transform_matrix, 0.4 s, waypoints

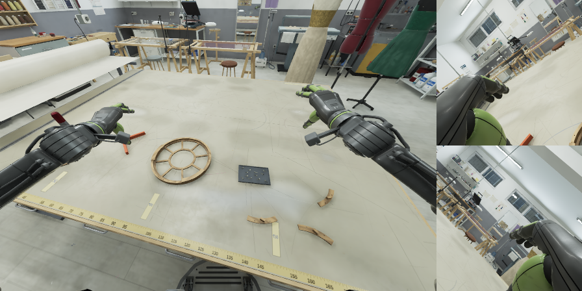R 553 -297 1091, 75 -3 -66, 65 20 73, 96, tips 15 -12 123, 21 106 124, 4 106 125, -13 107 122, -28 104 102. L 528 326 1036, 57 3 -82, -82 -5 -57, 96, tips 15 12 123, 21 -106 124, 4 -106 125, -13 -107 122, -28 -104 102. Base. Head 0 45. Camera 103 0 1363, 71 0 -71, 0 -100 0
right matrix: -0.109 0.650 0.752 0.553 0.980 0.197 -0.028 -0.297 -0.167 0.734 -0.658 1.091; gripper: 0.096; thumb: 0.015 -0.012 0.123; index: 0.021 0.106 0.124; middle: 0.004 0.106 0.125; ring: -0.013 0.107 0.122; little: -0.028 0.104 0.102
left matrix: 0.054 -0.817 0.574 0.528 -0.999 -0.046 0.029 0.326 0.003 -0.575 -0.818 1.036; gripper: 0.096; thumb: 0.015 0.012 0.123; index: 0.021 -0.106 0.124; middle: 0.004 -0.106 0.125; ring: -0.013 -0.107 0.122; little: -0.028 -0.104 0.102
base: 0.000 0.000 0.000
head: 0.002 0.786

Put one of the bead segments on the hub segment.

right matrix: 0.047 0.818 0.573 0.529 0.999 -0.039 -0.026 -0.329 0.001 0.573 -0.819 1.036
left matrix: 0.054 -0.817 0.575 0.528 -0.999 -0.046 0.029 0.326 0.003 -0.575 -0.818 1.036
head: 0.001 0.787
